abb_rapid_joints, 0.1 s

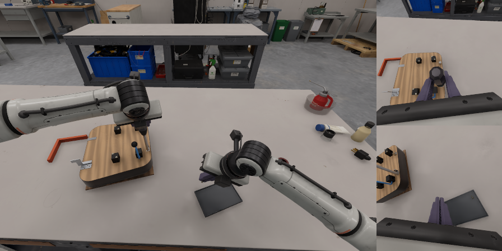R joints 37 28 -53 111 41 -79 71, 475 -41 81, 34 35 -87, -13 -90 -41, 2. L joints 84 33 -90 97 48 -85 87, 615 188 202, 57 21 -79, 34 -94 0, 31. Torso joints 381. Base. Camera 154 3 598, 76 2 -65, 3 -100 0
T_ROB_R: MoveAbsJ [36.9,28.5,-52.8,110.5,41.1,-79.1,71.0], vmax, fine, tool0;
T_ROB_R: g_MoveTo 1.6;
T_ROB_L: MoveAbsJ [84.5,33.4,-89.7,97.4,47.6,-84.9,86.7], vmax, fine, tool0;
T_ROB_L: g_MoveTo 30.7;
Set_torso [380.6];
Set_base [0.0,0.0,0.0];

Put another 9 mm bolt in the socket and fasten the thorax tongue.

T_ROB_R: MoveAbsJ [33.0,28.9,-49.5,112.1,39.8,-75.5,76.8], vmax, fine, tool0;
T_ROB_R: g_MoveTo 0.0;
T_ROB_L: MoveAbsJ [84.1,33.5,-89.8,97.2,47.7,-84.4,86.6], vmax, fine, tool0;
T_ROB_L: g_MoveTo 21.1;
Set_base [0.0,-0.1,0.0];
